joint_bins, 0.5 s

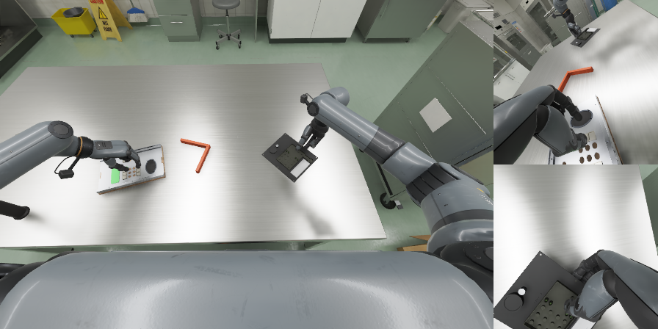R joints 37 46 -45 84 66 -86 81, 554 -218 33, -48 52 -71, 48 -52 -71, 27, tips 17 25 124, 25 69 125, 6 69 125, -13 40 67. L joints -6 81 -13 103 111 -51 -62, 447 415 70, 0 0 -100, -52 86 0, 11, tips 17 -27 124, 25 -66 125, 6 -44 75, -13 -40 66. Torso joints 670. Base. Head 0 60. Camera 117 0 648, 50 0 -87, 0 -100 0

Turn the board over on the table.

128 130 130 131 129 125 129 73 128 128 128 128 128 128 128 128 128 128 128 128 128 128 128 128 128 128 128 29 128 128 128 128 128 128 128 128 128 128 128 128 128 128 128 128 128 128
